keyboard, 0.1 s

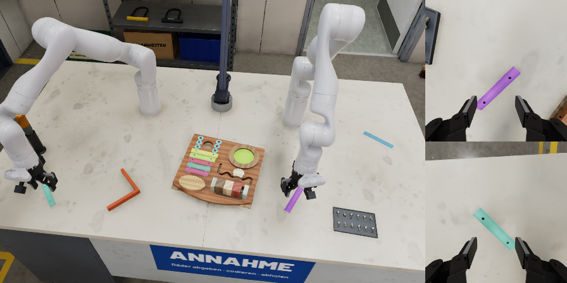R -623 1046 697, 0 100 0, -99 0 16, 64. L 307 1047 674, 0 100 0, -99 0 -16, 64. Camera 1103, 0 75 66, 100 0 0

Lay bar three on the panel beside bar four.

R> f3 s1
